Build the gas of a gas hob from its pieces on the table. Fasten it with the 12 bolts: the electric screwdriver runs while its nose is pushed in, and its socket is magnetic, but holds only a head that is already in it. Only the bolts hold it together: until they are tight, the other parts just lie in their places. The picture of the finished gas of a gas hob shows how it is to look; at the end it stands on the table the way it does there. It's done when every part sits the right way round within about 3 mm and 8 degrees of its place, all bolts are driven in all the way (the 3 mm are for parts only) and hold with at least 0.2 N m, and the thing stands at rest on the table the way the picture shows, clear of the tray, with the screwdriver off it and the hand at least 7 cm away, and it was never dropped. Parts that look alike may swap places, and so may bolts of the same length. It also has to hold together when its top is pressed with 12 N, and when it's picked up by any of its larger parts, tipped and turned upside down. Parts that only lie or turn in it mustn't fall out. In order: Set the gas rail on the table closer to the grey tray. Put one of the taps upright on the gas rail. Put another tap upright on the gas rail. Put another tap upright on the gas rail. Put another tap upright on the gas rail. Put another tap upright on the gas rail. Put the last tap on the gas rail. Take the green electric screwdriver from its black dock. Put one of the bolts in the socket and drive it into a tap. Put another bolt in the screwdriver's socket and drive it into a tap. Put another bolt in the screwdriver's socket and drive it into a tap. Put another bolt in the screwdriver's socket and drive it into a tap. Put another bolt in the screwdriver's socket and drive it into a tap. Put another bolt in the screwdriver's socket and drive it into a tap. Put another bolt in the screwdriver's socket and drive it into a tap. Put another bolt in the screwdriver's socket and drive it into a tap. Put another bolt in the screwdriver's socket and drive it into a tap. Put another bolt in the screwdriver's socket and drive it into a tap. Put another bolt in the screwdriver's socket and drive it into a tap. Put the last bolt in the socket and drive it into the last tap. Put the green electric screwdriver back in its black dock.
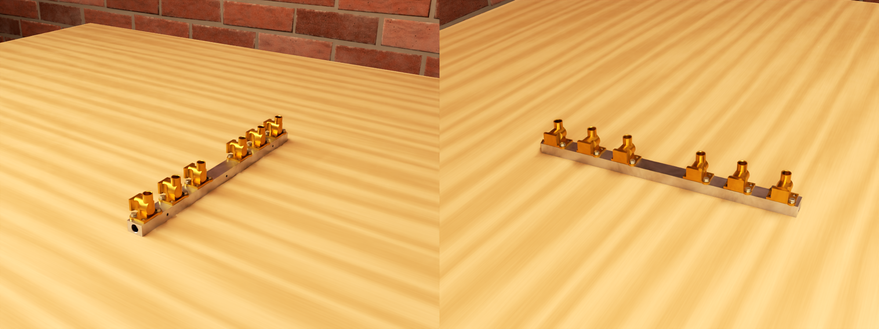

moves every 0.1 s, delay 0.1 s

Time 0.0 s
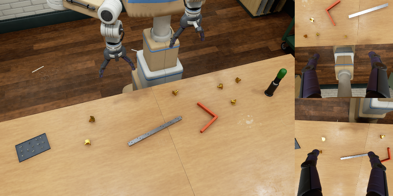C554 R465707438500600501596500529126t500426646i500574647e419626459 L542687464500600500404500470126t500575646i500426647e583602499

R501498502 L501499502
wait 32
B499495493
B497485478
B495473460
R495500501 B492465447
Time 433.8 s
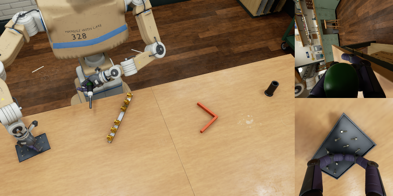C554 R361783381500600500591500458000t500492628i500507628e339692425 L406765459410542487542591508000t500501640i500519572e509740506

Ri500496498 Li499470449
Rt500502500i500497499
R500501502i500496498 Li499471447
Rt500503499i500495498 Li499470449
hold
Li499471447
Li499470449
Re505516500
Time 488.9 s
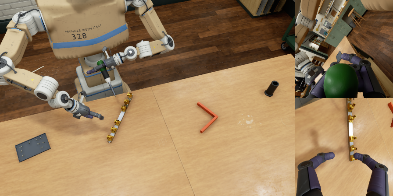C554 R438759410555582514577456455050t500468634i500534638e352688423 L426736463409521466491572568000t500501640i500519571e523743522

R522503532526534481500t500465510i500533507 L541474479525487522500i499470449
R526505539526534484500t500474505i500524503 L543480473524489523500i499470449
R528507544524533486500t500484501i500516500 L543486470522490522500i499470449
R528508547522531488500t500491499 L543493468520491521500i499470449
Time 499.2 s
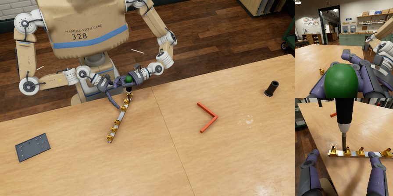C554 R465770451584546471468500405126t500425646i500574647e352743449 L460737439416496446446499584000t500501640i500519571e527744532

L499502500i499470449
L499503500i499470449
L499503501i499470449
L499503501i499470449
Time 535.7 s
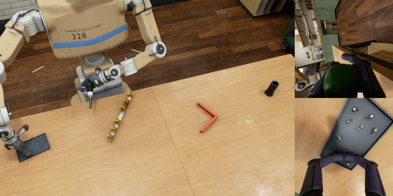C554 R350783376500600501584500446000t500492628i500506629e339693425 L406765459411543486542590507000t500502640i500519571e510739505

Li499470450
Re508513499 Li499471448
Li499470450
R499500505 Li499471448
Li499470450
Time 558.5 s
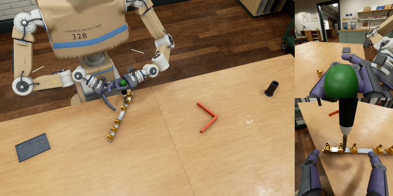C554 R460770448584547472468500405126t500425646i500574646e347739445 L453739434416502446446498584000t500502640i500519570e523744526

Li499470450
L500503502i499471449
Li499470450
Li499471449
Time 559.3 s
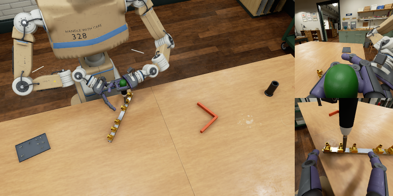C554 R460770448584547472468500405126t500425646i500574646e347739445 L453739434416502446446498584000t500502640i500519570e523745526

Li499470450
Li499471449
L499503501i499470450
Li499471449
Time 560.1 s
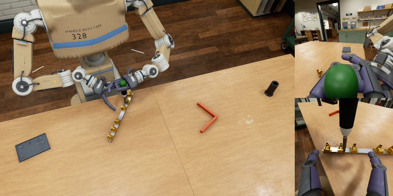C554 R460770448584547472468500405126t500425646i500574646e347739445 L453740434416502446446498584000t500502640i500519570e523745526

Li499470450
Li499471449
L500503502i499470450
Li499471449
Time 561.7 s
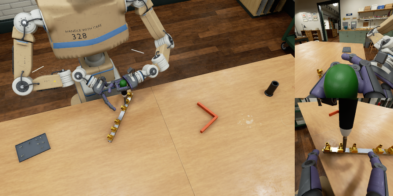C554 R460770448584547472469500405126t500425646i500574646e347739445 L453740434416502445445498584000t500502640i500519570e523745526

Li499470450
Li499471449
Li499470450
Li499471449
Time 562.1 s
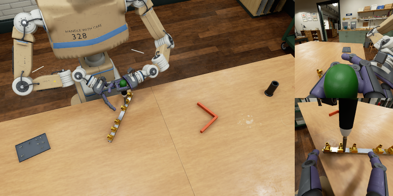C554 R460770448584547472468500405126t500425646i500574646e347739445 L453740434416502446446498584000t500502640i500519570e523745526

R498497501 L500503501500499501500i499470450
R495493502 L501502500500496501500i499471449
R493489503 L501483500i499470450
R493488504 L500452501i499471449
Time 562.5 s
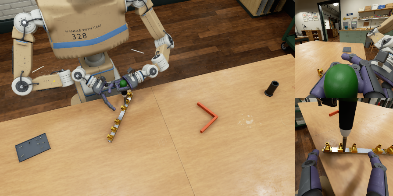C554 R459769448584547472468500405126t500425646i500574646e346739445 L453740434417502444444498583000t500502640i500519570e523745527

R495491503 L500446501i499470450
L499468501499499501500i499471449
L499491501i499470450
R499499501 Li499471449
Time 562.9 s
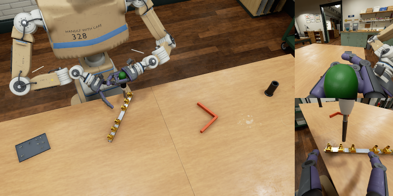C554 R457766448584547472468500405126t500425646i500574646e344738444 L453725434418501442442498582000t500502640i500519570e525743524

Li499470450
Li499471449
Li499470450
Li499471449
Li499470450
Li499471449
Li499470450
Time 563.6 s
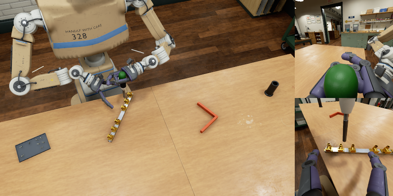C554 R457766448584547472468500405126t500425646i500574646e344738444 L453725434418500442442498582000t500502640i500519570e524743524

Li499471449
Li499470450
Li499471449
Li499470450
Li499471449
Li499470450
Li499471449
Li499470450
Li499471449
Li499470450
Li499471449
Li499470450
Li499471449
Li499470450
Li499471449
Li499470450
Li499471449
Li499470450
Li499471449
Li499470450
Li499471449
Li499470450
Li499471449
Li499470450
Li499471449
Li499470450
Li499471449
Li499470450
Li499471449
Li499470450
Li499471449
Li499470450
R498499500500499499500 L498498502500501498500i499471449
R492499496502497498500 L492496503498502496500i499470450
R483498489505493497500 L484494506495502493500i499471449
R469498480509488495500 L471493510490504488500i499470450
R459498475512484495500t500505500i500495500e451454486 L460495514486506483500i499471449
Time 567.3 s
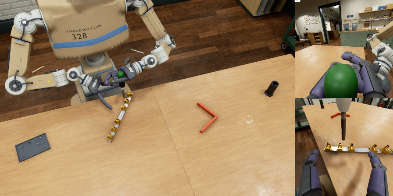C554 R454766446586545477473504404126t500425646i500574646e339734442 L450724435417502444444503583000t500502640i500519570e524742523

R453498472513482496500 L454498517483508480500i499470450
R451497470513483497500t500511499i500488500 L452502520481510479500i499471449
R450498470513485499500t500510500i500488500 L453508522479512479500i499470450
R452498471511487501500t500510500i500489500 L457514523479513479500i499471449
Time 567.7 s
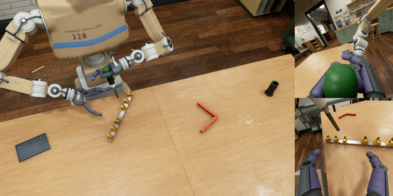C554 R436765436591541505495521402119t500431647i500567647e320718440 L432724441413511451458536583000t500502640i500519570e520741516

R453499471510489502500t500507500i500489500 L460520524477514479500i499470450
R453500471509490504500t500505500i500489500 L463526524476515479500i499471449
R453501472508492506500t500505500i500488500e502482492 L470532522475517479500i499470450
R453501471506493508500t500506500i500488497 L475538521474518479500i499471449
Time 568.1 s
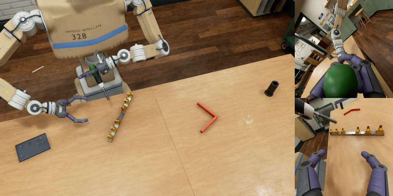C554 R416766425588541525510535407094t500443646i500553647e314710440 L415733451410522463488570571000t500502640i500519570e514741511

R453501471505494510500t500508500i500488492 L482543518474519481500i499470450
R454502472503496511500t500508500i500488487 L488545514475520483500i499471449
R454502473502497514500t500508498i500489486 L494545509476520484500i499470450
R453503473500498516500t500508495i500490491 L497542506478518486500i499471449
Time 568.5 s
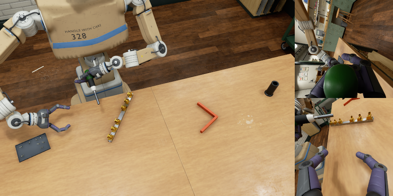C554 R396767413580549534511544411070t500451646i500537640e316702436 L406750458409534477523589539000t500502640i500519570e511741508

R455503473498498519500t500508492i500490496 L500531504483514490500i499470450
R455504473495499522500t500509489i500490499e525474485 L501519502489509493500i499471449
R455504473492500525500t500512488i500487499 L502508501494505496500i499470450
R453505473490501527500t500510491i500487499 Li499471449
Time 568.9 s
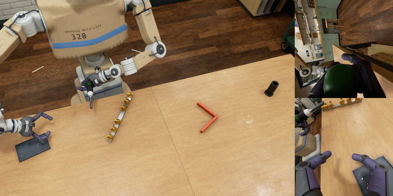C554 R377770402566567534502544410047t500462639i500525631e324693430 L406765459410542487541591509000t500502640i500519570e510739506

R455505474488503529500t500508495i500493500 Li499470450
R456507475485503532500t500505499i500495500 Li499471449
R458507477484503532500t500505500i500497500 Li499470450
R461507478484503531500t500507500e502496499 Li499471449
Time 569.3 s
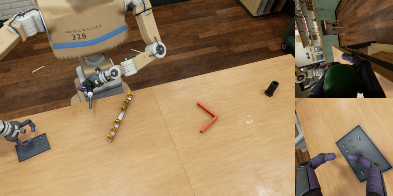C554 R358773390536591520484527405025t500473630i500515631e327685429 L406766459410542488542591507000t500502640i500519570e510739505

R470504483486503524500t500508500i500499500 Li499470450e501497498
R480502488490502517500t500505498i500495497e502503499 Li499471449
R491498494494501508500t500507497i500488494 Li499470450e500492500
R496501501498500504500t500510494i500483489e503505498 Li499471449
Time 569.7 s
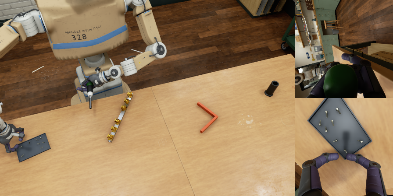C554 R344776382504600502475503403015t500481630i500512630e326683429 L406765459410542487542591507000t500502640i500519570e510739504

Rt500510496i500486492 Li499470450
Ri500494497 Li499471449
R501499501t500500504i500511507 Li499470450
Li499471449
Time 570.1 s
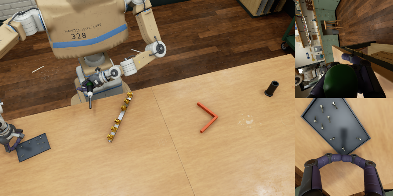C554 R343777382501600500475501403000t500488626i500501624e326684429 L406766460410543488542590507000t500502640i500519570e510738505

L500498501499500499500i499470450
Li499471449
Li499470450
Li499471449
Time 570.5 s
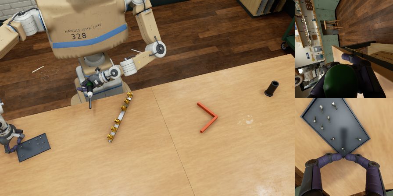C554 R343777382501600500475500403008t500487630i500511630e326684429 L406766459411543487542590507000t500502640i500519570e510738505

Li499470450
Li499471449
Li499470450
Li499471449
Li499470450
Li499471449
Li499470450
Li499471449
Li499470451
Li499471449
Li499470451
Li499471449
Li499470451
Li499471449
Li499470451
Li499471449
Li499470451
Li499471449
Li499470451
Li499471449
Li499470451
Li499471449
Li499470451
Li499471449
Li499470451
Li499471449
Li499470451
Li499471449
Li499470451
Li499471449
Li499470451
Rt500502500i500499500 Li499471449
R500501502500497500500t500506500i500495500 Li499470451
R501504503500494500500 Li499471449
R501507504500492500500i500495500 Li499470451
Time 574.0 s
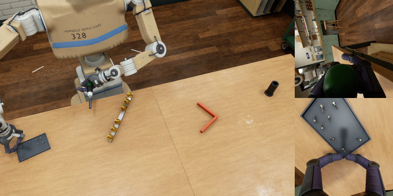C554 R343777382501600500477501403002t500491630i500509631e326685429 L406766459411543487542590507000t500502640i500519570e510738505

R501508503500493500500t500504500i500496500 Li499471449
R502506502t500501499i500497498 Li499470451
R503504502t500503498i500494496 Li499471449
R504501501t500505496i500491494 Li499470451
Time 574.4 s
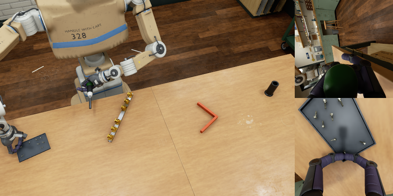C554 R344781383501600501485501401000t500493630i500507631e327686429 L406766459411543487542590507000t500502640i500519570e510738505

R506500499t500505497 Li499471449
R509498496i500492496 Li499470451
R510498495 Li499471449
R507495496t500503498i500494497 Li499470451
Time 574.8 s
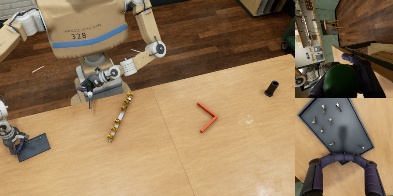C554 R346781381501600501485501401000t500494629i500505630e329687428 L406766459411543487542590507000t500502640i500519570e510738505

R503491499t500501499i500497499 Li499471449
R500487500t500495500i500505500 Li499470451
R499487501t500494501i500506501 Li499471449
R500490501 Li499470451
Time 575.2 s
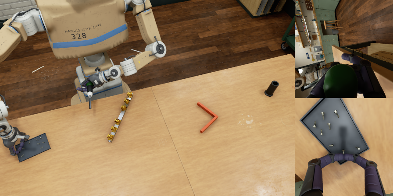C554 R347778380501600501485501401000t500491629i500507630e331686427 L406766459411543487542590507000t500502640i500519570e510738505

R500494502i500504501 Li499471449
Li499470451
Ri500501500 Li499471450
Li499470451
Li499471450
Li499470451
Li499471450
Li499470451
Li498471450
Li499470451
Li498471450
Li499470451
Li498471450
Li499470451
Li498471450
Li499470451
Li498471450
Li499470451
Li498471450
Li499470451
Li498471450
Li499470451
Li498471450
Li499470451
Li498471450
Li499470451
Li498471450
Li499470451
Li498471450
Li499470451
Li498471450
Li499470451
Li498471450
Li499470451
Li498471450
Li499470451
Li498471450
Li499470451
R501499502 Li498471450
R501502502 Li499470451
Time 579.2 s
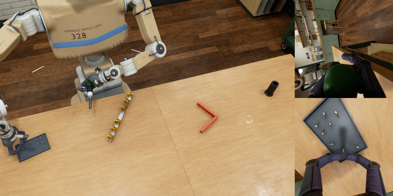C554 R347777380501600501485501401008t500487630i500512631e331685427 L406766459411543487542590507000t500502640i500519570e510738505

R502505502500502500500 Li498471450
R502507502500503500500 Li499470451
R502508502 Li498471450
R502507502 Li499470451
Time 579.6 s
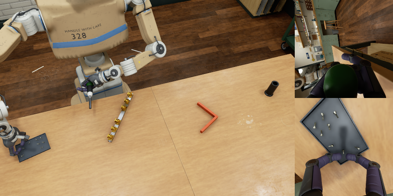C554 R348779380501600501482501402008t500487630i500512631e332686427 L406766459411543487542590507000t500502640i500519570e510738505

R501505502 Li498471450
R500503502 Li499470451
Li498471450
Li499470451
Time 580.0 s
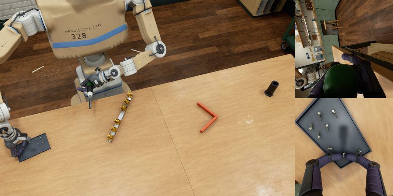C554 R348782380501600501482501402008t500487630i500512630e332688427 L406765459411543487542590507000t500502640i500519570e510738505

Li498471450
Li499470451
Li498471450
Li499470451
Li498471450
R500500502 Li499470451
Rt500501500i500499500 Li498471450
Rt500503499i500496498 Li499470451
Rt500505497i500493496 Li498471450
Ri500493497 Li499470451
Rt500503499i500494498 Li498471450
